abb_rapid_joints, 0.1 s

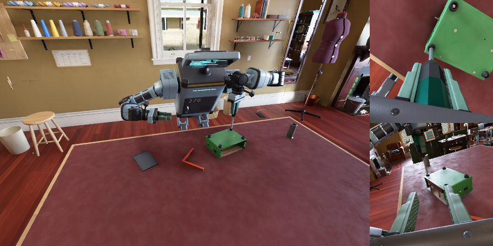R joints 7 64 29 122 -32 63 -73, 382 -288 214, 20 98 -8, 98 -20 0, 40. L joints 139 34 -86 116 -72 96 -68, 421 115 221, -1 0 -100, 48 -88 -1, 31. Torso joints 329. Base. Camera 1260 -399 688, -84 20 -51, 23 97 0
T_ROB_R: MoveAbsJ [7.5,64.3,28.7,122.0,-31.7,62.8,-72.5], vmax, fine, tool0;
T_ROB_R: g_MoveTo 40.2;
T_ROB_L: MoveAbsJ [138.7,33.9,-85.5,115.5,-71.6,96.3,-68.4], vmax, fine, tool0;
T_ROB_L: g_MoveTo 31.2;
Set_torso [329.0];
Set_base [0.0,0.0,0.0];

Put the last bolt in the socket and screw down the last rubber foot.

T_ROB_R: MoveAbsJ [7.4,64.2,28.7,122.0,-31.8,62.8,-72.6], vmax, fine, tool0;
T_ROB_L: MoveAbsJ [138.6,33.8,-85.6,115.6,-71.7,96.2,-68.2], vmax, fine, tool0;
T_ROB_L: g_MoveTo 15.2;
Set_base [0.0,-0.2,0.0];
